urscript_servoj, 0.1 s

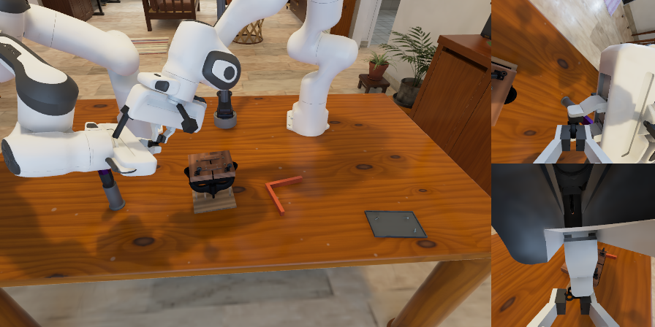R joints -67 62 78 121 6 72 -109, 515 -182 247, -54 77 -33, 82 57 0, 15. L joints 33 18 15 117 -20 12 -78, 508 -162 269, 37 -40 -84, 50 -68 54, 6. Camera 1118 3 669, -78 6 -63, 7 100 1
servoj([-1.1732, 1.0867, 1.3645, 2.1056, 0.1030, 1.2618, -1.9035]) # right
rq_move(207) # right
servoj([0.5770, 0.3188, 0.2690, 2.0487, -0.3457, 0.2181, -1.3658]) # left
rq_move(237) # left

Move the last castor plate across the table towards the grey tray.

servoj([-1.1745, 1.0944, 1.3638, 2.1054, 0.1049, 1.2623, -1.9098]) # right
rq_move(169) # right
rq_move(244) # left
